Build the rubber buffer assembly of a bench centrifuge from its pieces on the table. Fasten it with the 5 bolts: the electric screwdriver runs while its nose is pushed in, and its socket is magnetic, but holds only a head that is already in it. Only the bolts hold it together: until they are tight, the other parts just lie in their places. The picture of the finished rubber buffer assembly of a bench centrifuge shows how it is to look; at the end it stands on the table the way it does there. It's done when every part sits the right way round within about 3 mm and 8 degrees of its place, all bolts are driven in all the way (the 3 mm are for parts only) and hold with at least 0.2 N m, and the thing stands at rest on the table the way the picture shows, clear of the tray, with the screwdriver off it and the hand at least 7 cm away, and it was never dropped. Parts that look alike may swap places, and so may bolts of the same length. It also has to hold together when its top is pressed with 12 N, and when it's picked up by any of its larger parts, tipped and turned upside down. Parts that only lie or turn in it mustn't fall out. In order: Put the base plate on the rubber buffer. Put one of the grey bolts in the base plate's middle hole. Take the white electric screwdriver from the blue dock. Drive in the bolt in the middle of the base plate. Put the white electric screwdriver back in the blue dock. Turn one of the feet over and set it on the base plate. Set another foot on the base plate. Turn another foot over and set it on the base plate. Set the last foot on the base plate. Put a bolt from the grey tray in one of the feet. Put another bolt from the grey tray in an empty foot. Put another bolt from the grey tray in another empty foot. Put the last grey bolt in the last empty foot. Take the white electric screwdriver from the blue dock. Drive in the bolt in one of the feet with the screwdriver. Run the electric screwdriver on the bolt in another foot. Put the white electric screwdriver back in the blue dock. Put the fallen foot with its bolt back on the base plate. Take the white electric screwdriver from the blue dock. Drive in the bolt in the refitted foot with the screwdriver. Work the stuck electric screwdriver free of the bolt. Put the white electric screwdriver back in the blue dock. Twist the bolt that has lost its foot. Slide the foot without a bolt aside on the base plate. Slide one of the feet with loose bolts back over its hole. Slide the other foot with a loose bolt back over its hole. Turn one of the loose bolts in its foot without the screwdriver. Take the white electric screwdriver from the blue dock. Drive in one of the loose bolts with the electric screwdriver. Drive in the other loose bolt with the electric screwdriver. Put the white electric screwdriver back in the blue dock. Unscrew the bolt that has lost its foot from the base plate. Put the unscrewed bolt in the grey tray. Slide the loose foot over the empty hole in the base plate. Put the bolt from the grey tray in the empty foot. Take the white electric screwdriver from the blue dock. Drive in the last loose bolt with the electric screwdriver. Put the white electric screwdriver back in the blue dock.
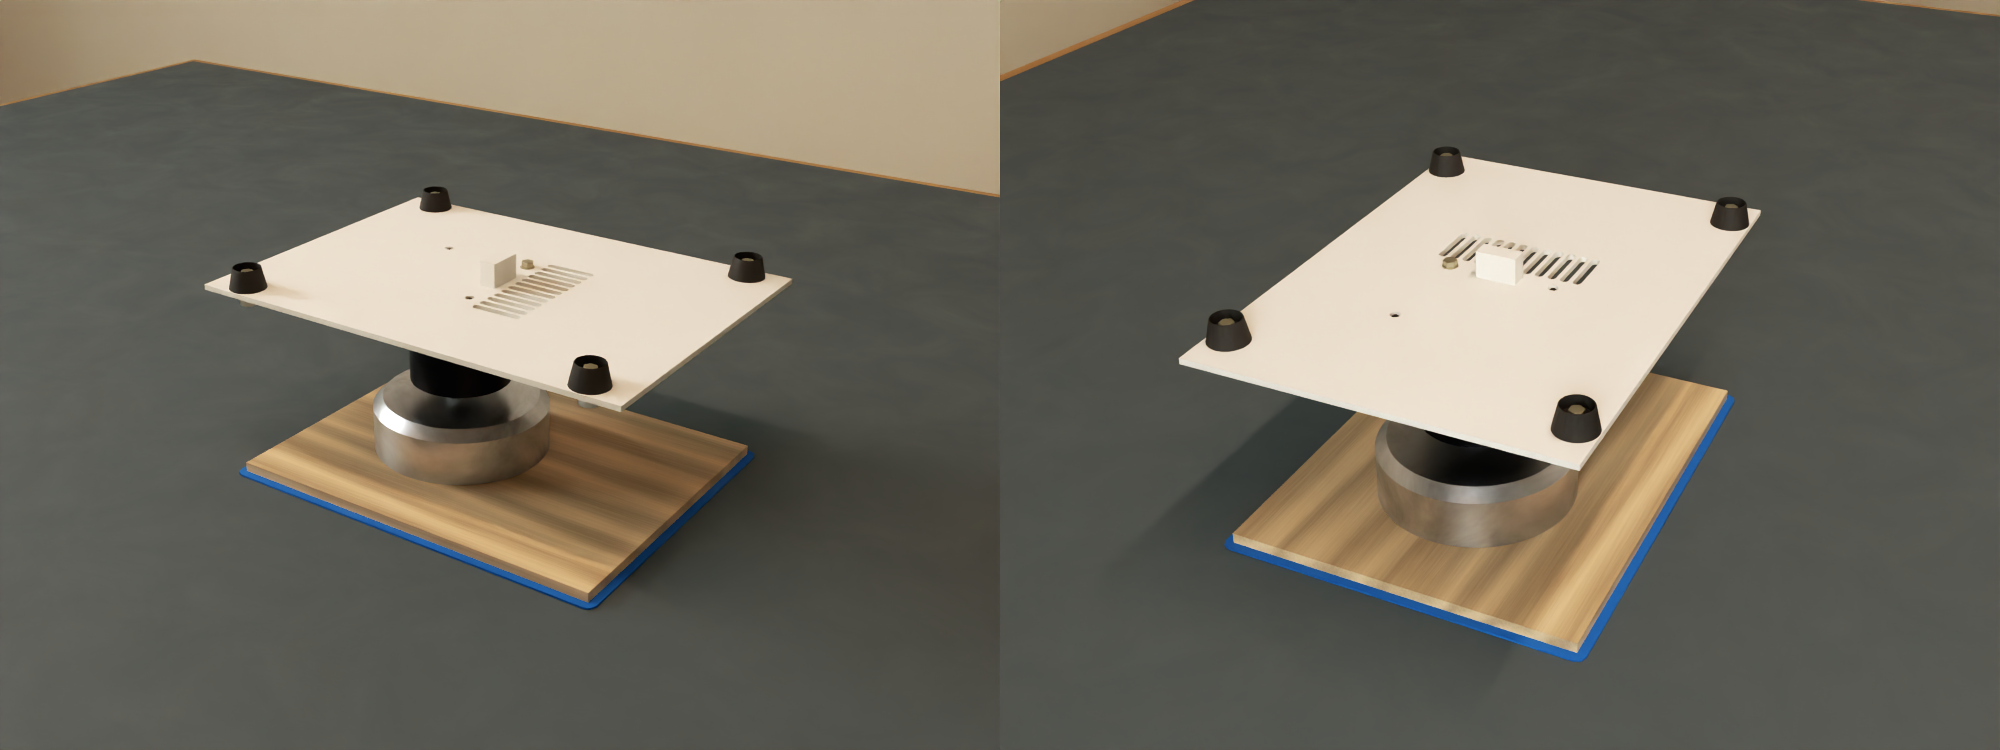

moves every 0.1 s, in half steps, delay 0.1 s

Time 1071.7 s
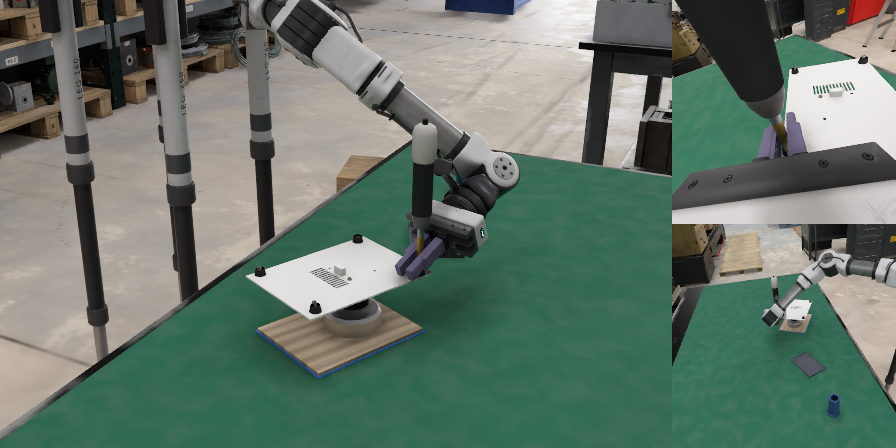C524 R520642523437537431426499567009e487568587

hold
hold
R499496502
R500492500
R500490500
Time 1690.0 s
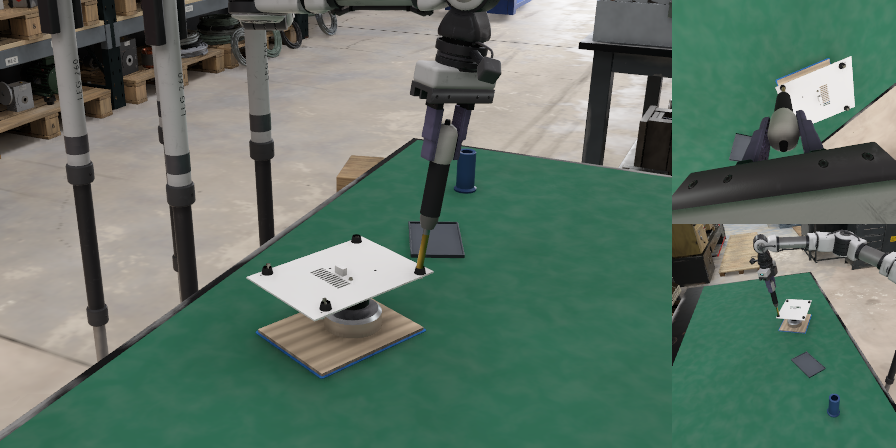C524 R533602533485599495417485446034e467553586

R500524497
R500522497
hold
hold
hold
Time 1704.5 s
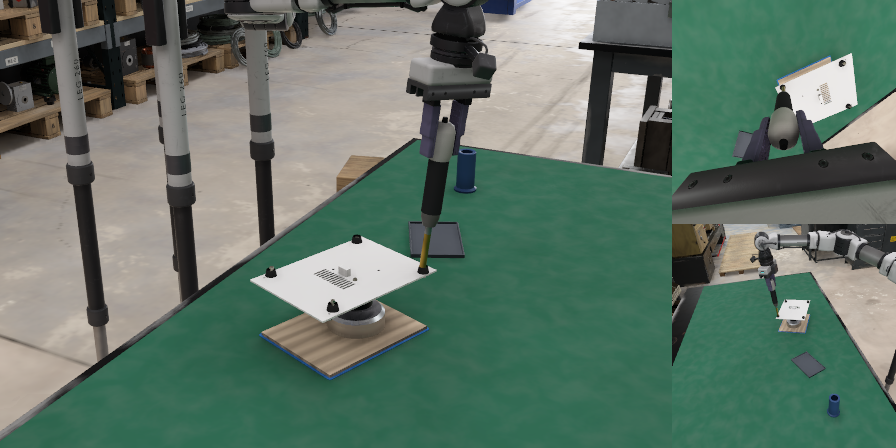C524 R532600533489599497417489446033e465552586

hold
hold
hold
hold
hold
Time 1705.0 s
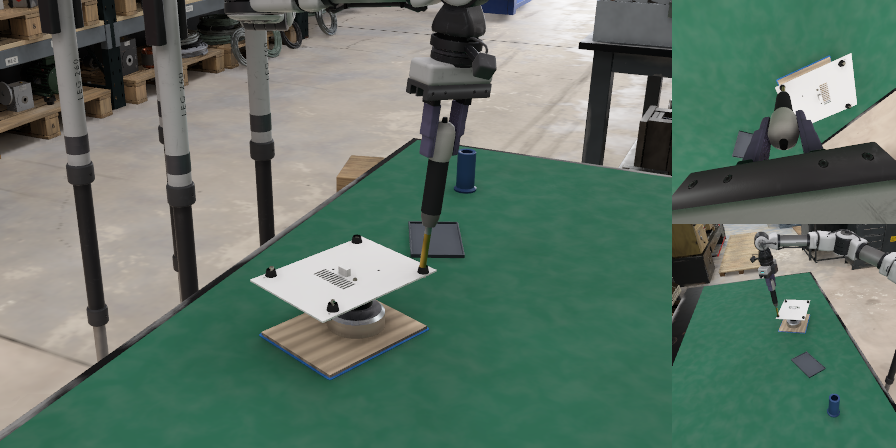C524 R532600533489599497417489446034e465552586

hold
hold
hold
hold
hold
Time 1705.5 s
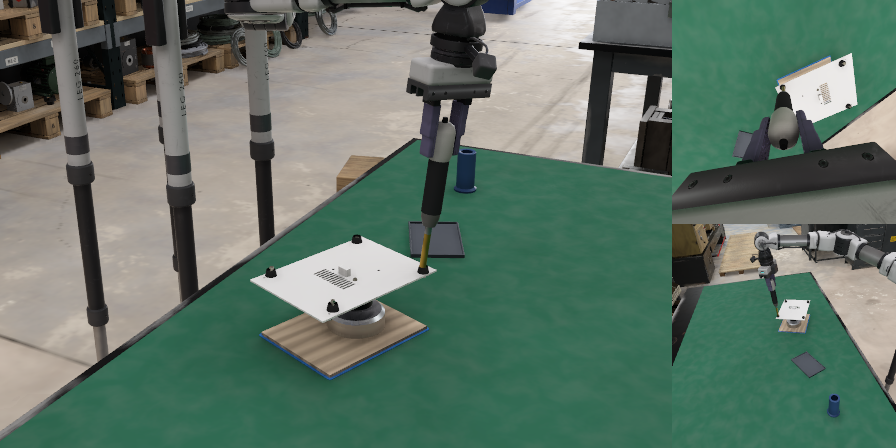C524 R532600533489599497417489446034e465552586

R498502496
R498500496
R498498496
R497502498
R497498498
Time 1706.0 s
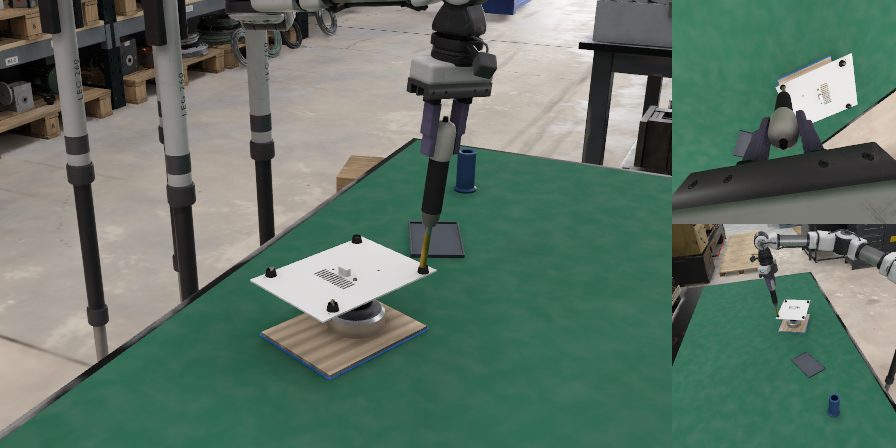C524 R532600533489599498416489446033e465552586

R498496499
hold
R498494499
hold
R498492499
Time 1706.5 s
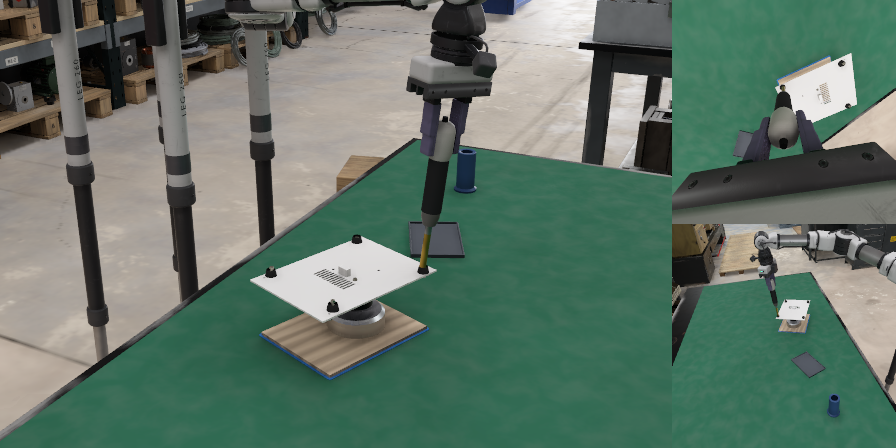C524 R532600533489599497416489446034e465552586

R498490499
hold
R498490499
hold
R498486499
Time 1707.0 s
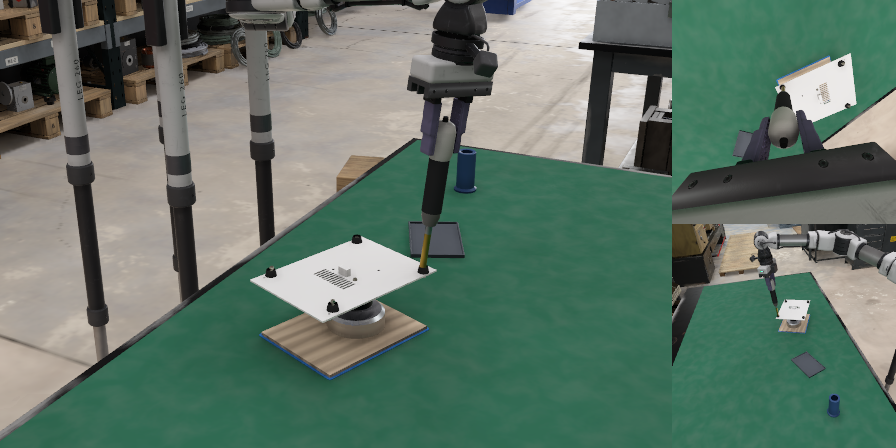C524 R532600532489599498416490446033e465552586

R502486501
hold
R499496502499500502500
hold
hold
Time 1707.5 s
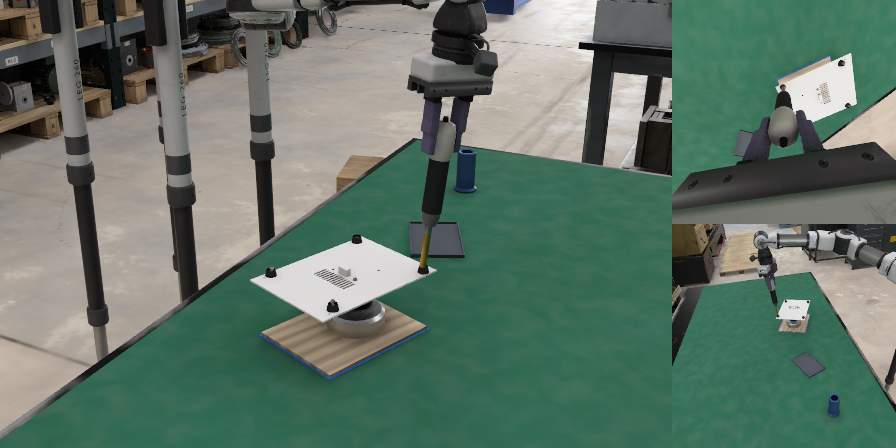C524 R532599533489599498416490446033e466552586

hold
hold
hold
hold
R498498499498500503500
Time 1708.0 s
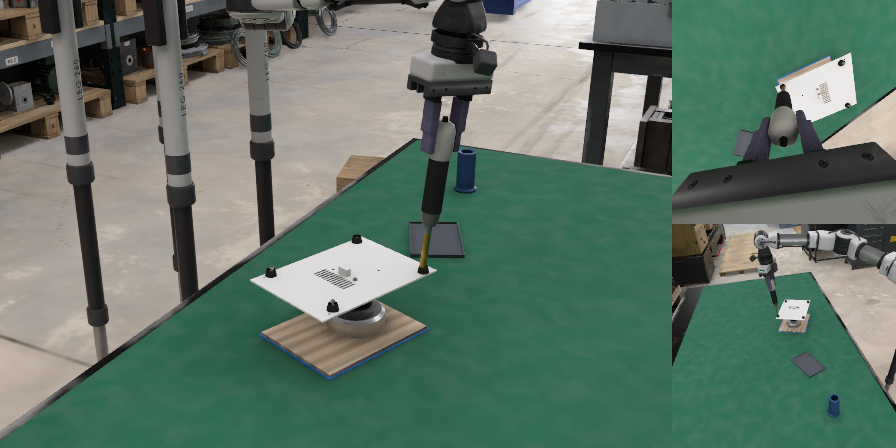C524 R532599533489599498416489446033e466552586

hold
R498500499
hold
hold
hold
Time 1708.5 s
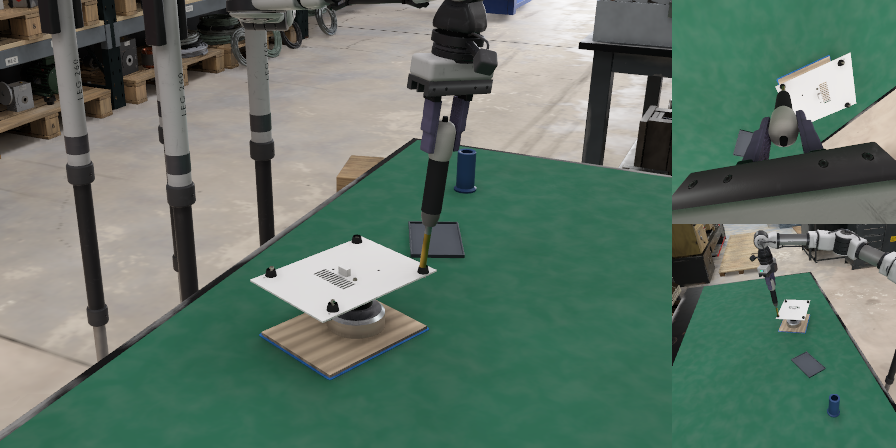C524 R533599533488599498417489446034e466551586

hold
hold
hold
hold
hold
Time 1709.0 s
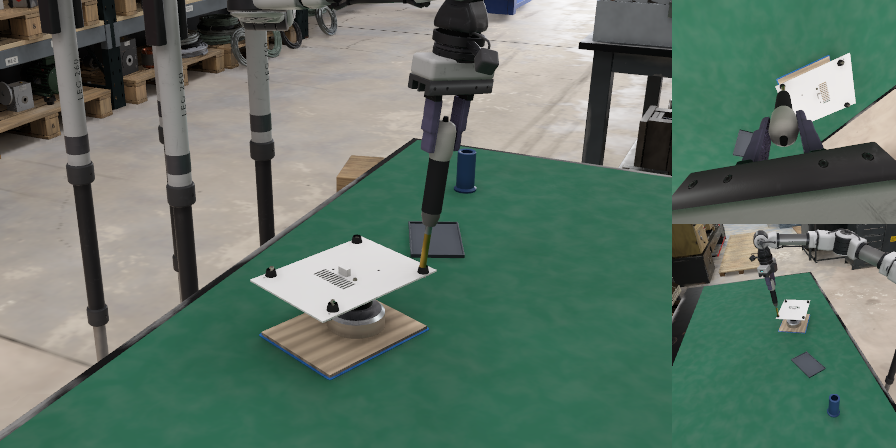C524 R533599533488599498416489446033e466551586

hold
hold
hold
hold
hold
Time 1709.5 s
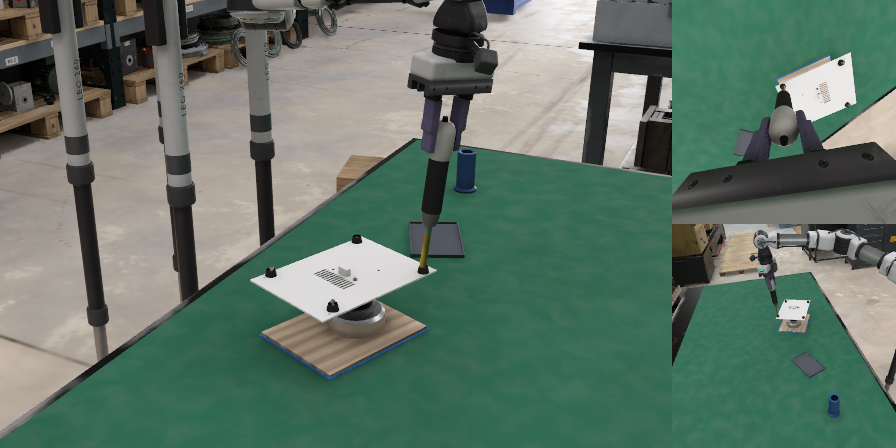C524 R533599533488599498417489446033e466551586

hold
hold
hold
hold
R498504499
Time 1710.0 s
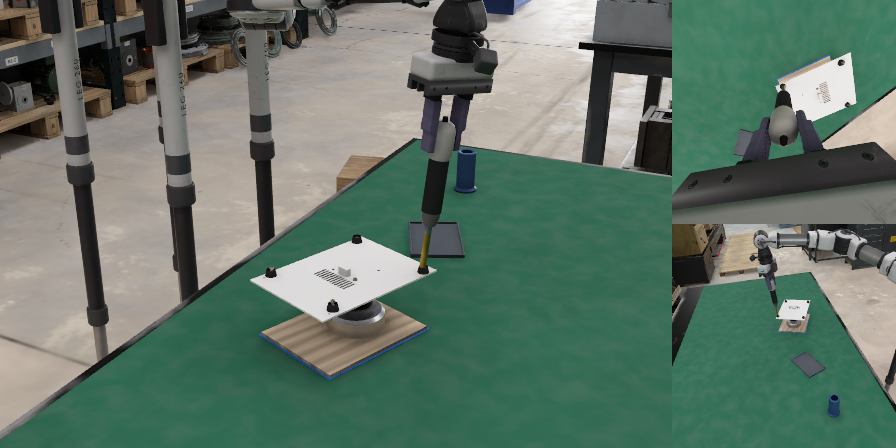C524 R533599533489599498416489446033e466551586

R498502499
hold
hold
hold
R500504497
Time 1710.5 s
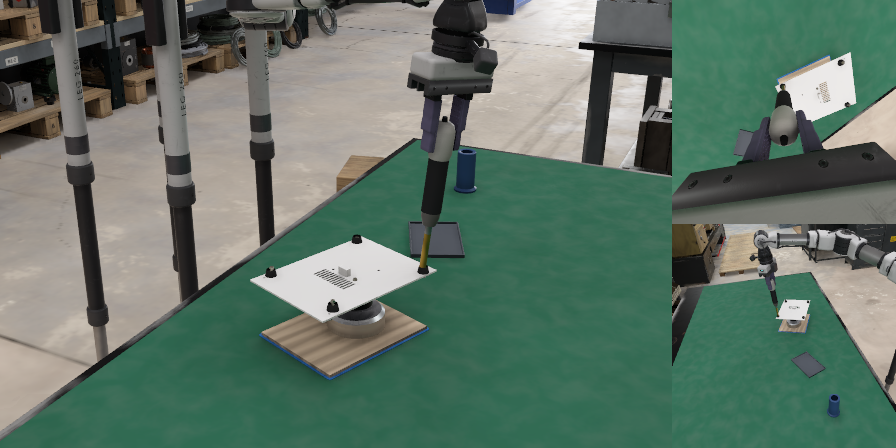C524 R532599533489599498416490446033e466551586

R501502498
hold
hold
hold
hold
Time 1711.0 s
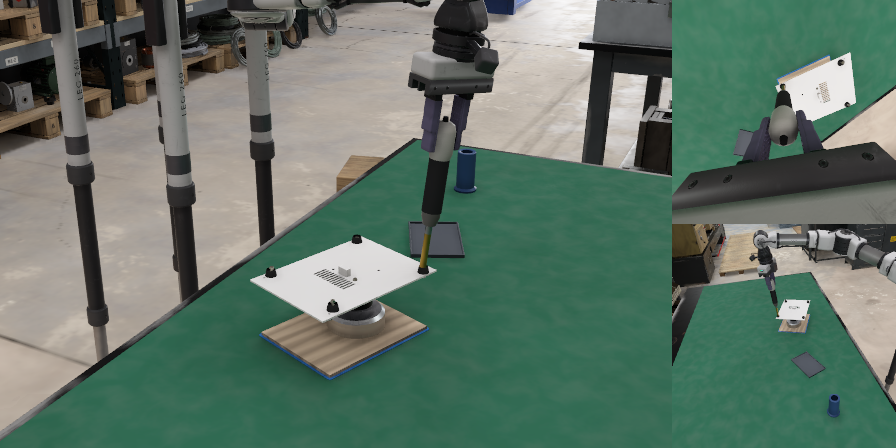C524 R532599533489599498416490446034e466551586

hold
R498504499
R498502499
hold
hold
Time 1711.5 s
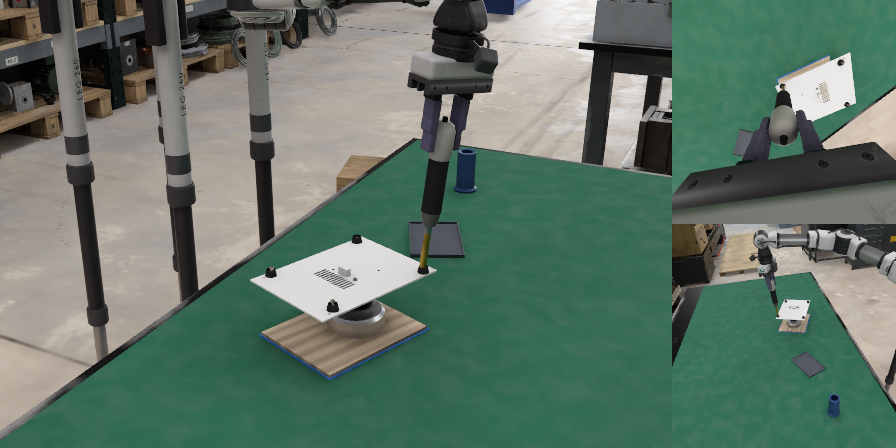C524 R532598533489599498416489446034e466551586

hold
hold
hold
hold
hold
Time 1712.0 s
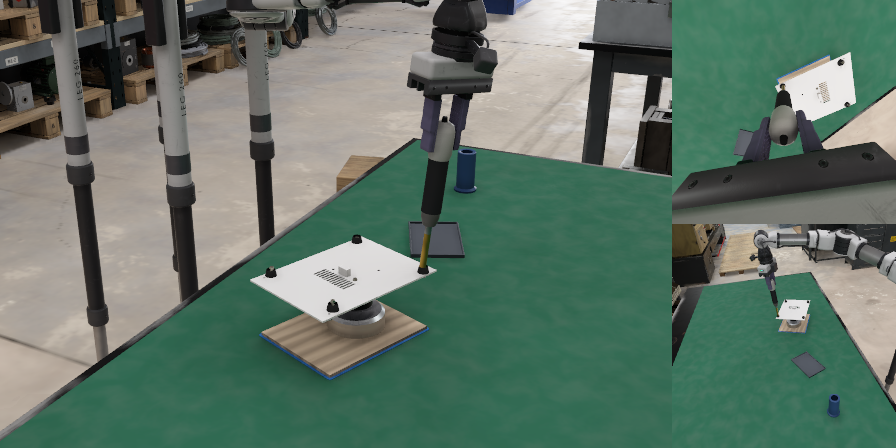C524 R532599533488599498416489446034e466551586

hold
hold
R500504497
hold
hold
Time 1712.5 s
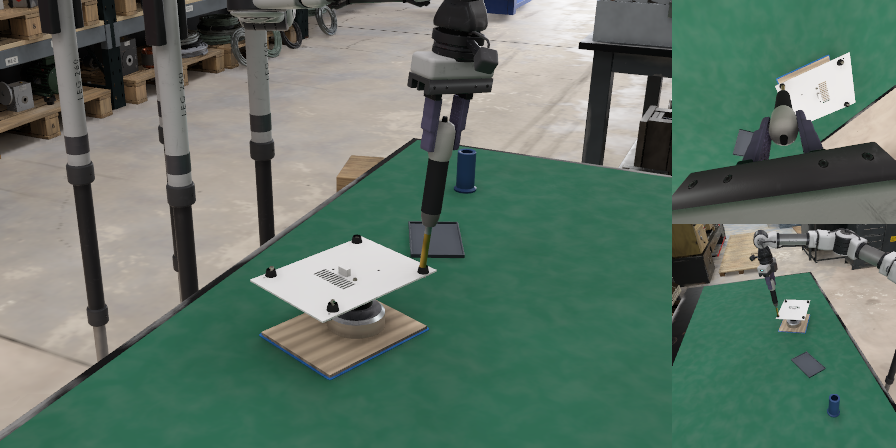C524 R532599533488599498416489446033e466551586

hold
hold
R500506497
R500504497
hold
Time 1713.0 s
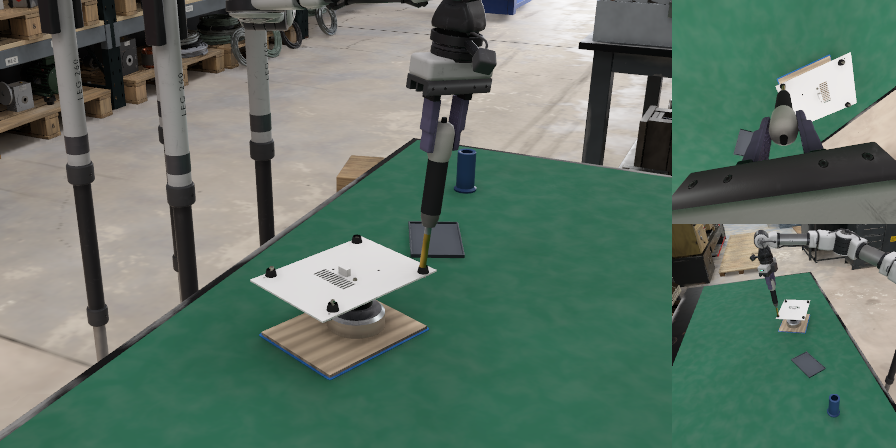C524 R532599533489599498416490446034e466552586

hold
hold
R497502498497500500500
hold
hold
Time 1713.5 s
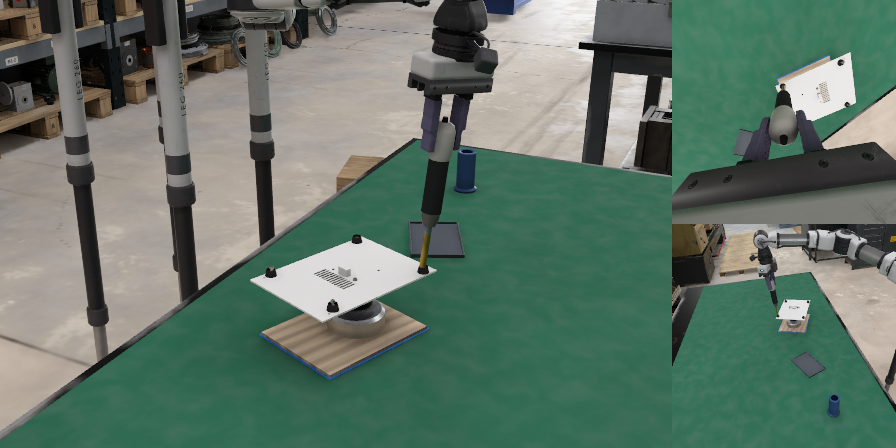C524 R532598533488599498416489446033e466551586

R500504497
R500506497496498502528
hold
hold
hold
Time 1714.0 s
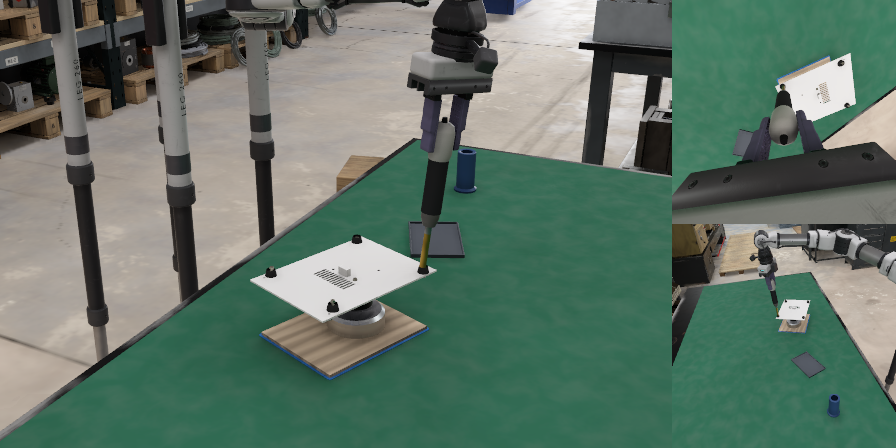C524 R532599533488599497417488446041e466551586

hold
hold
R500498500499500502500
R500500500
hold
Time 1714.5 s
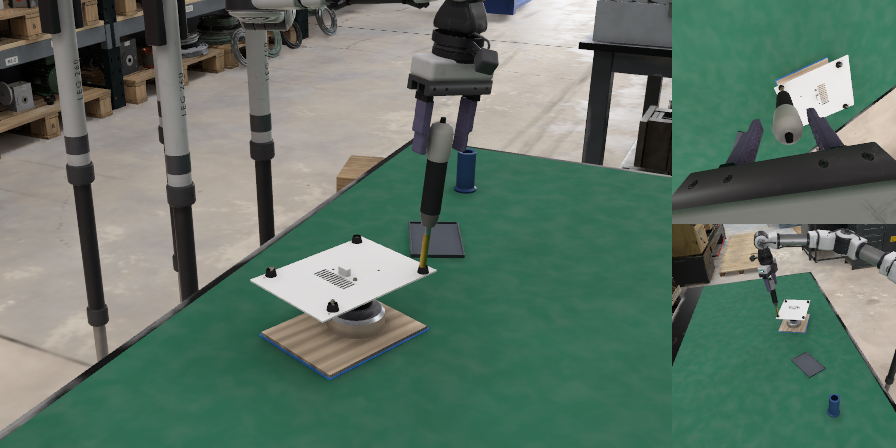C524 R532599532487599496417487446062e466551586

hold
hold
hold
hold
hold
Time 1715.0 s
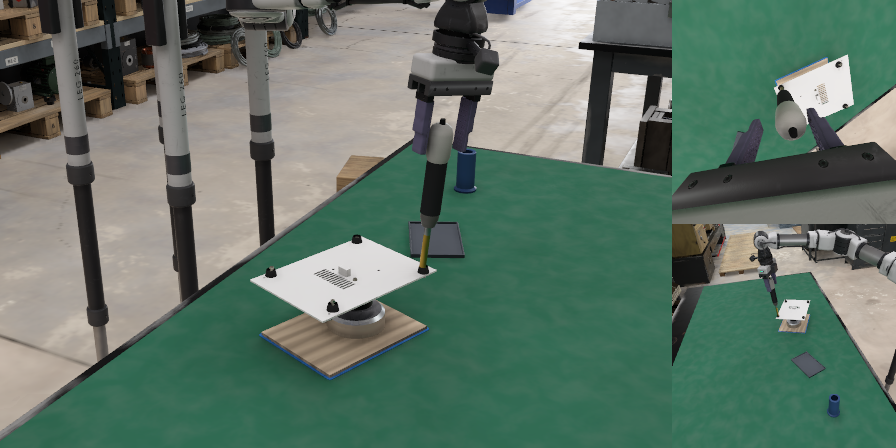C524 R532599533487599496417487446062e466551586

hold
hold
hold
hold
hold
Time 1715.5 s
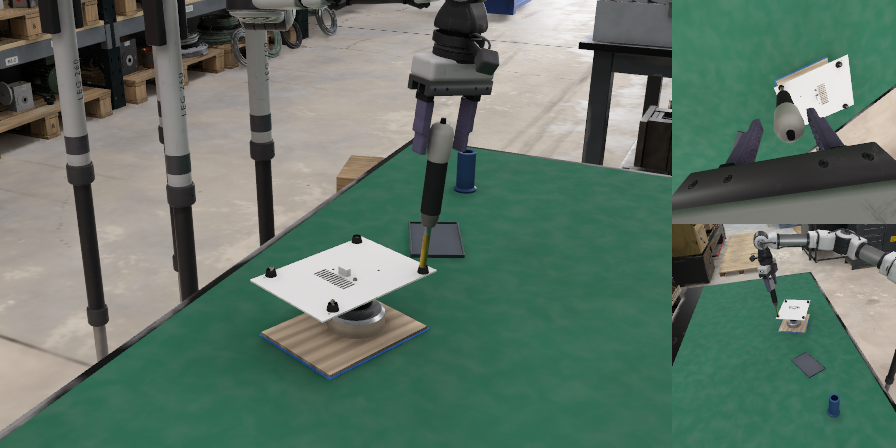C524 R532599533487599496417487446062e466551586

hold
hold
hold
hold
hold
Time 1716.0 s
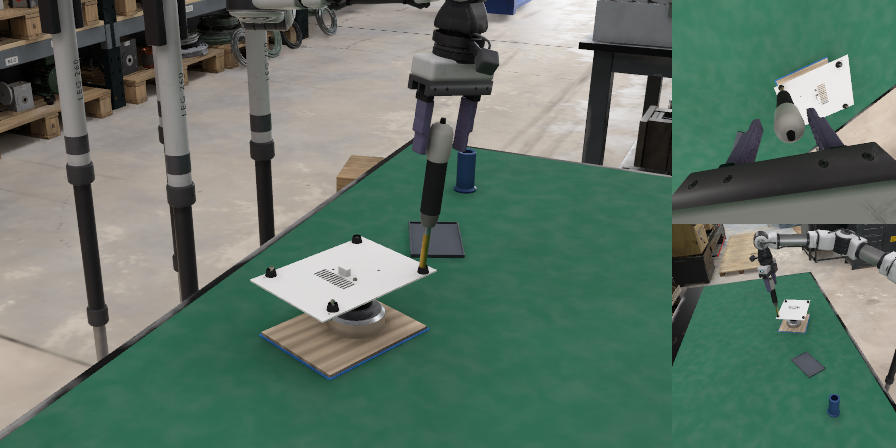C524 R532599533487599496417487446062e466551586

hold
hold
hold
hold
hold
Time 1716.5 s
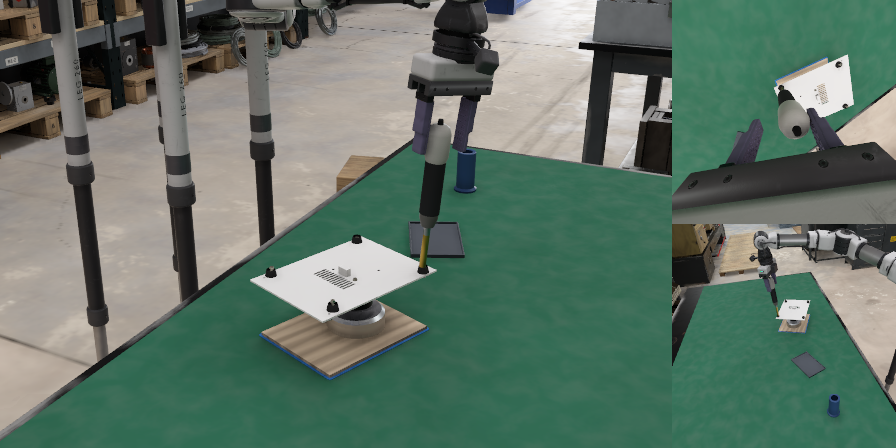C524 R532599533487599496417487446062e466551586

hold
hold
hold
hold
hold
